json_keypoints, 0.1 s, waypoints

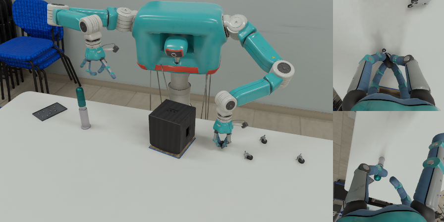R 403 -294 1060, 1 0 -100, 91 -42 1, 11, tips 0 -12 111, 97 0 108, 0 13 111, -96 0 108. L 435 255 786, 0 0 -100, 71 70 0, 14, tips 0 14 123, 17 0 124, 0 -13 123, -16 0 124. Base. Camera 1586 237 1693, -82 -16 -55, -19 98 -1
{"right": {"points": [402.5, -294.0, 1180.3, 389.3, -287.2, 1060.2, 417.5, -300.2, 1060.4], "thumb": [0.0, -11.8, 110.9], "index": [96.7, 0.0, 108.1], "middle": [0.0, 12.6, 111.2], "ring": [-96.4, 0.0, 108.3]}, "left": {"points": [434.8, 254.5, 905.7, 446.9, 267.0, 785.7, 422.5, 243.1, 785.6], "thumb": [0.0, 14.4, 123.5], "index": [16.7, 0.0, 123.7], "middle": [0.0, -13.1, 122.8], "ring": [-15.9, 0.0, 123.8]}, "base": [0.0, 0.0, 0.000]}

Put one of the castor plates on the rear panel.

{"right": {"points": [402.5, -293.1, 1180.2, 389.4, -286.1, 1060.1, 417.7, -299.4, 1060.3], "thumb": [0.0, -12.0, 111.0], "index": [96.5, 0.0, 107.9], "middle": [0.0, 12.7, 110.9], "ring": [-96.6, 0.0, 108.8]}, "left": {"points": [435.8, 254.4, 921.7, 442.9, 262.0, 801.8, 428.7, 248.0, 801.7], "thumb": [0.0, 2.9, 117.3], "index": [-0.4, 0.0, 114.8], "middle": [0.0, 0.5, 114.9], "ring": [1.9, 0.0, 114.6]}, "base": [0.1, 0.0, 0.000]}
